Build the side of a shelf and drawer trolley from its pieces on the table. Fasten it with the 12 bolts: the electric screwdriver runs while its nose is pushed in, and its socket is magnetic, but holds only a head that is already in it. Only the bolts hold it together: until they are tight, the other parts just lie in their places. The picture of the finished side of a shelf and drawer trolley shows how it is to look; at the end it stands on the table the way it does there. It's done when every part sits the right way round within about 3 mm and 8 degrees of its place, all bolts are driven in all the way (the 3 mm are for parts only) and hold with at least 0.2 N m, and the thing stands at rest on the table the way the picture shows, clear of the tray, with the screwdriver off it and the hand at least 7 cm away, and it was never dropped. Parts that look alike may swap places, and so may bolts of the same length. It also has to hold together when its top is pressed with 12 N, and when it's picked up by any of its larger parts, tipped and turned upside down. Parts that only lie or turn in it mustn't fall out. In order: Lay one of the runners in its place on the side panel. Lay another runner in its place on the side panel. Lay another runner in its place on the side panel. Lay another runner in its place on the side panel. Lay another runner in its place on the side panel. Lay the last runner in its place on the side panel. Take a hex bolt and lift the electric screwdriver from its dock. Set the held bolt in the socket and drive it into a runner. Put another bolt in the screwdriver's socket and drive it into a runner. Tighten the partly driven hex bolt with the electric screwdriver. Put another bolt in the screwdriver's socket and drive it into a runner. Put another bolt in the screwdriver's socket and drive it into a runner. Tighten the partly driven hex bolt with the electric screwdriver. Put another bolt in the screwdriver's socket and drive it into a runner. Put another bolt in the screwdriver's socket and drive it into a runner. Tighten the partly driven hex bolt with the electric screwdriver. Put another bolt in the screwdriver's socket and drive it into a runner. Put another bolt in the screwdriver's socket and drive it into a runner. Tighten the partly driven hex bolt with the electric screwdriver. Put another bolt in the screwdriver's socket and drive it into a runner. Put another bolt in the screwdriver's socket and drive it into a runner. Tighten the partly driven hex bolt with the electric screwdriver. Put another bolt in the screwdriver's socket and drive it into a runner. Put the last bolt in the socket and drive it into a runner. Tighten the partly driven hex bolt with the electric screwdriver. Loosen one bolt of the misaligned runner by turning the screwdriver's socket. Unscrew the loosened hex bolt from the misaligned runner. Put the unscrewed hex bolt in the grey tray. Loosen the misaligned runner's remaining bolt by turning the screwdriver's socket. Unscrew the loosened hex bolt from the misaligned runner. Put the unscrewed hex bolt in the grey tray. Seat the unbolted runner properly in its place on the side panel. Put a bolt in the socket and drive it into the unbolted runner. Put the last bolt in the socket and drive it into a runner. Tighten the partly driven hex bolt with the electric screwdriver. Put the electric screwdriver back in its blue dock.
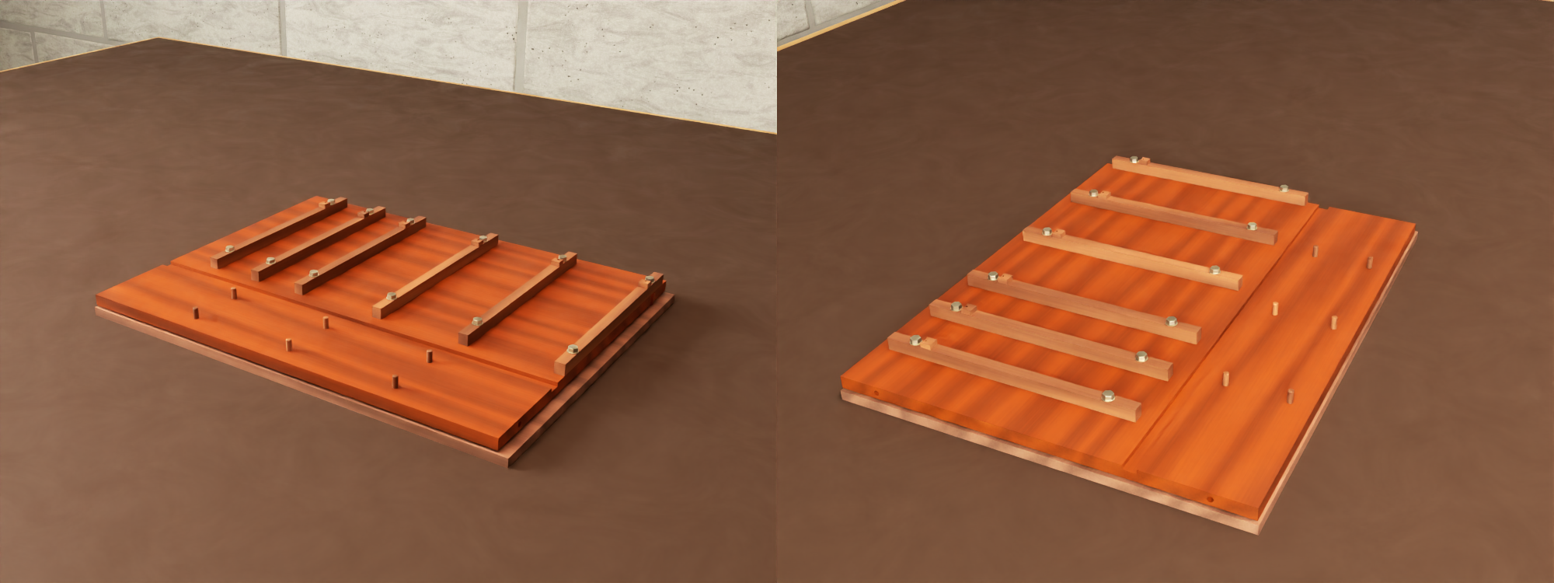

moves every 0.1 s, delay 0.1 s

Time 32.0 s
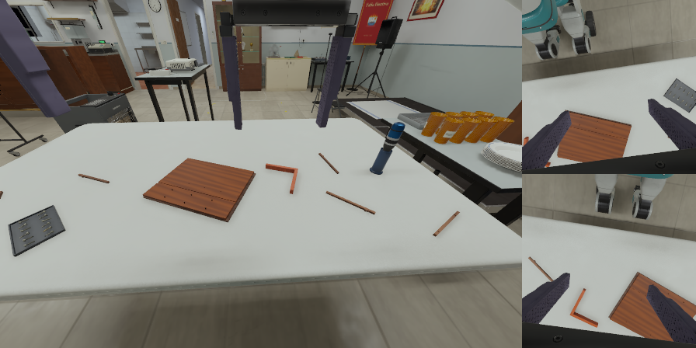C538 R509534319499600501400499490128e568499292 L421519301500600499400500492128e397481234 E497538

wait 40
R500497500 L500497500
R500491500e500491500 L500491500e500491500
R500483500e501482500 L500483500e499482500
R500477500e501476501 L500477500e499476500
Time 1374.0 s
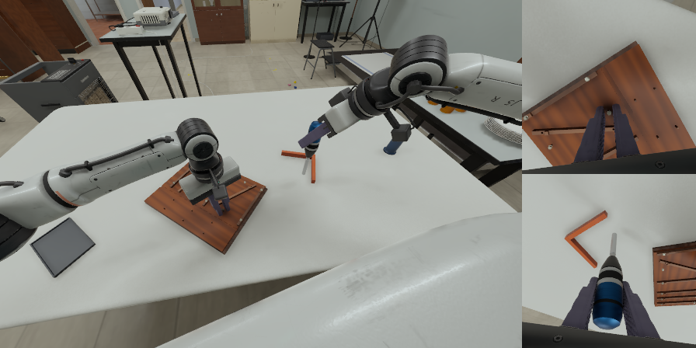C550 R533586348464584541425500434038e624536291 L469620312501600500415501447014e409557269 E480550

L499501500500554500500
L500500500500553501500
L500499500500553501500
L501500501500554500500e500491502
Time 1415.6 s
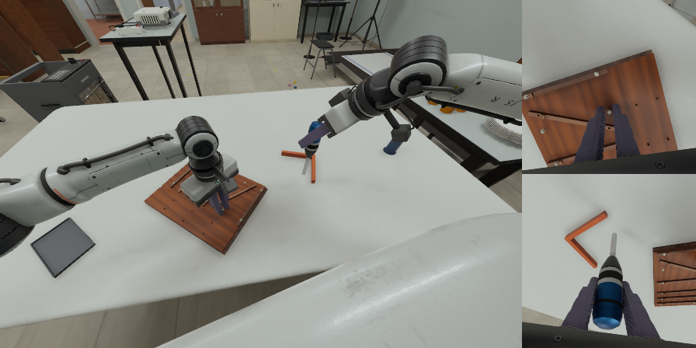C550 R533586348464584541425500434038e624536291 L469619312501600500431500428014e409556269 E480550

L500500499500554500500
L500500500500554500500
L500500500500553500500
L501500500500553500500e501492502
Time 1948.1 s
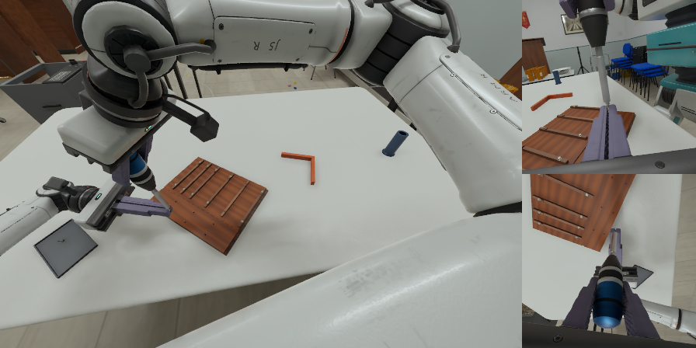C550 R439568303445583513478501402037e543520321 L440604301599512494494500400001e383570235 E480550

R498497500499500499500
hold
hold
hold
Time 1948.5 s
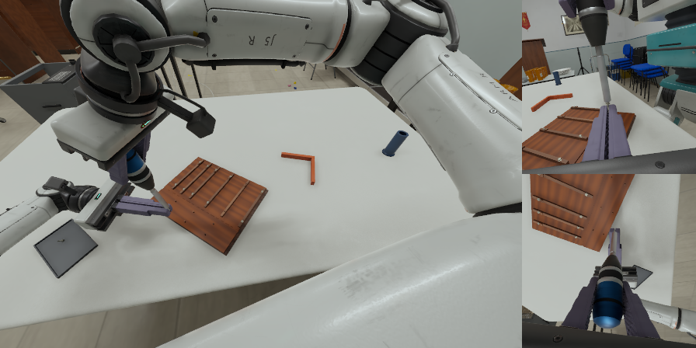C550 R438568303446583512479500402037e542520321 L440604301599511494494501400001e383570235 E480550

hold
hold
hold
hold
hold
hold
hold
hold
hold
hold
R500499500
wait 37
R500499500
R499499500
R499500500500502500500
R500501500500504500500
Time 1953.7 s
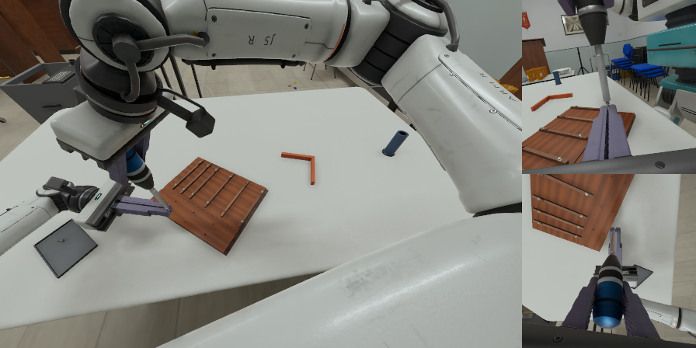C550 R438568303446583512478500402037e542520321 L440604301599511494494500400001e383570235 E480550

R501501501500507500500
R501501502500510500500
R501501502500512500500
R501500502501513500500
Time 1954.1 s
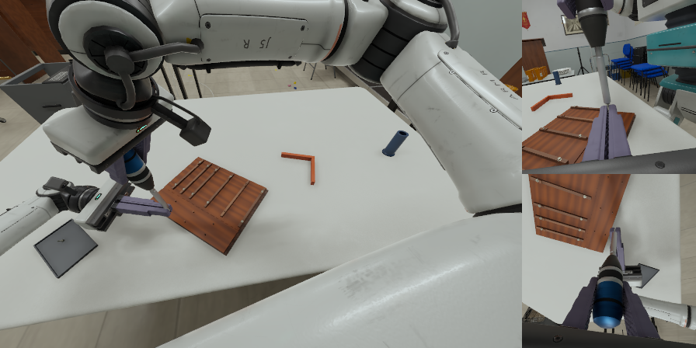C550 R438569304447583518468500405037e540518320 L440604301599511494494500400001e383570235 E480550

R501499502501513500500
R501499502500513500500
R502500502500513500500
R502500501500513500500
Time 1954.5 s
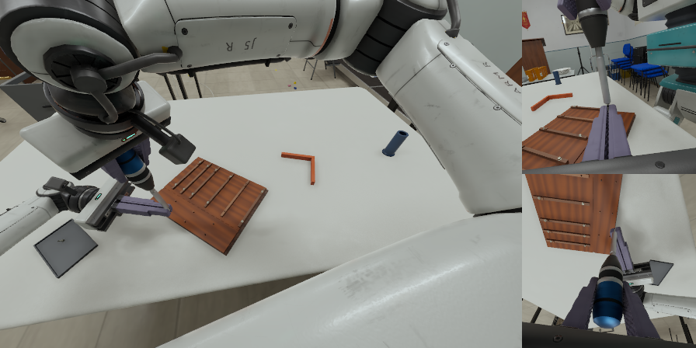C550 R438569304452583528450500414037e536515318 L440604301599512494494500400001e383570235 E480550

R502499501500514500500
R501499501500514500500
R501499501500513500500
R502499501500511500500
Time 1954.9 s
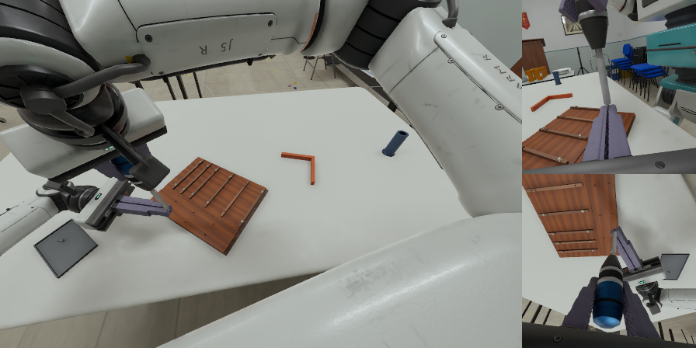C550 R439569305459583538432500426037e531512315 L440604300599511494494500400001e383570235 E480550

hold
hold
R500499500500500500500
hold
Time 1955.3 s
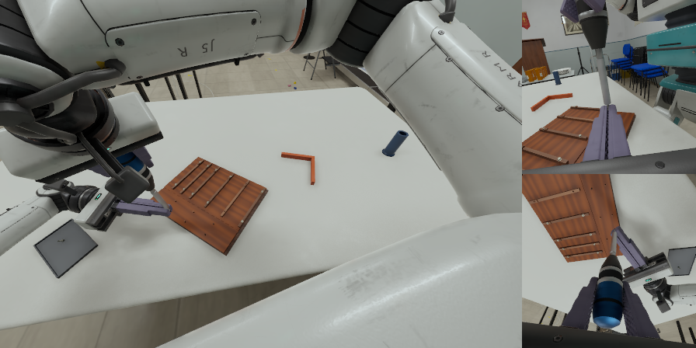C550 R440569305463583542425500433037e528511313 L440604301599511494494500400001e383570235 E480550

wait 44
L500500500500500500514
L500500500500500500511
hold
hold
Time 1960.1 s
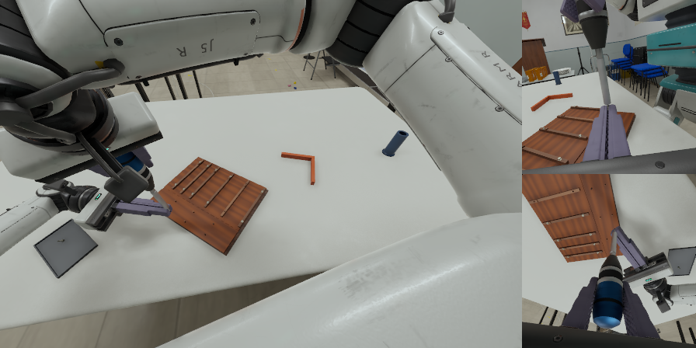C550 R439569305463583542425501433037e528511313 L440604301599511494494500400001e383570235 E480550

hold
R505498500 L495500500500500501500e501503498
R513496501500501500500 L487499500
R521499508500504500500 L477500500500500504500
